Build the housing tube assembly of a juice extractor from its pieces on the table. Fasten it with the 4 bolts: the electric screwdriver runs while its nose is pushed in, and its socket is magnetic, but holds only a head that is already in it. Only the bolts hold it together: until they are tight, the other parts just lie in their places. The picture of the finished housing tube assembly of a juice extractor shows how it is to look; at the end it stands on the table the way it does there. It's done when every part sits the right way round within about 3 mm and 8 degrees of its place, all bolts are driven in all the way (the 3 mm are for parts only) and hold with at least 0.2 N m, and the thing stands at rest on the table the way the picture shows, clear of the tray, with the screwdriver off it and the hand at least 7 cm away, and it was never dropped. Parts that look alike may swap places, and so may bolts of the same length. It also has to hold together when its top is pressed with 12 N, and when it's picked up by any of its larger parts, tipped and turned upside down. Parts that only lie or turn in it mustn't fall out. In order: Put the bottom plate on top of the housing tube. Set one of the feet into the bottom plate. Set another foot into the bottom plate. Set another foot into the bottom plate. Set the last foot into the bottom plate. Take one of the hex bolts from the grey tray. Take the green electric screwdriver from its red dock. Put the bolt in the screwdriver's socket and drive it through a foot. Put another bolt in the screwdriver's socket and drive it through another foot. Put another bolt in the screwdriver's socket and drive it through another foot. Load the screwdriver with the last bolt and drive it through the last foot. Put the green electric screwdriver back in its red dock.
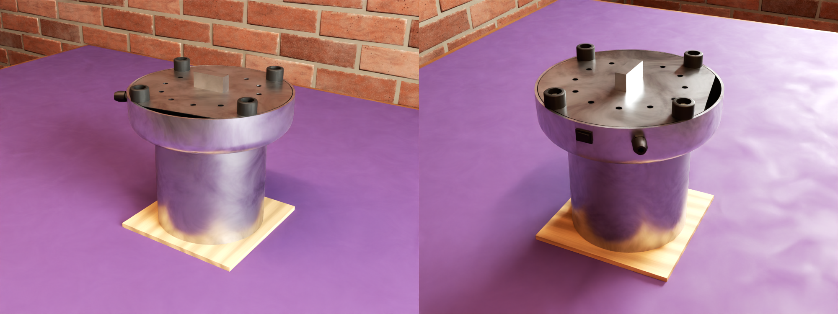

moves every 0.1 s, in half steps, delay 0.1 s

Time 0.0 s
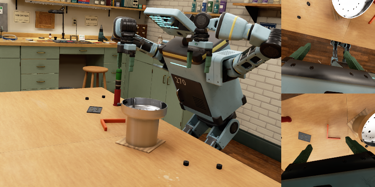C513 R486569664499600500552501415110e475531738 L569555616500600500448500586110e640517589

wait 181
R500502500
L500502500
Le501492498
hold
Re499486502 Le501482498
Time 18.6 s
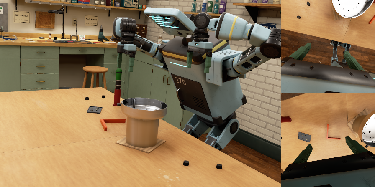C513 R486569664499600500552501415110e475531738 L570555616500600500448500586110e640516589

R500504500e499484502 Le503478495
R500500500e499478504 L500502500e503472497
Re499482504 Le503474497
Re501480504 Le501472498
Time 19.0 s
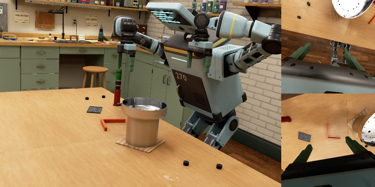C513 R486569664499600500552501415110e475527739 L570555616500600500448500586110e640511588

R500502500e503476503 Le501468498
Re505474503 Le501464498
Re507472502 Le500460500
R500502500e509472502 Le500456500
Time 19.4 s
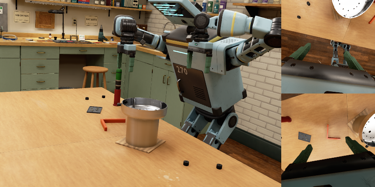C513 R486569664499600500552501415110e476522740 L570555616500600500448500586110e641504588

Re511472502 L500502500e499454502
Re513470503 Le499452502
Re515472503 Le497452505
Re516474500 L500500500e498452507
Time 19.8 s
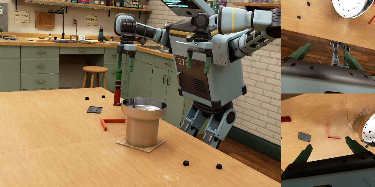C513 R486569664500600500552501415110e478515740 L569555616501600500448500586110e641494588

Re518476500 Le496456507
R500498500e520476499 L500498500e496458509
Re518480500 L500498500e496464509
R500500500e516484500 Le496470509
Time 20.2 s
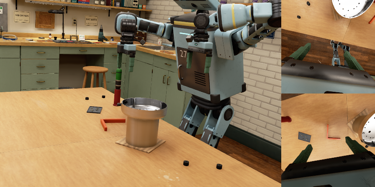C513 R486569664500600500552501415110e482510741 L569555616501600500448500586110e640484590

R500498500e515486501 L500498500e498478507
R500494500 L500496500
Re508492500 L500496500e501488504
hold
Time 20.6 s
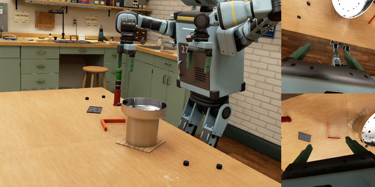C513 R486569664500600500552500415110e485507741 L569555616501600500448500586110e639479591

hold
hold
L500498500
hold
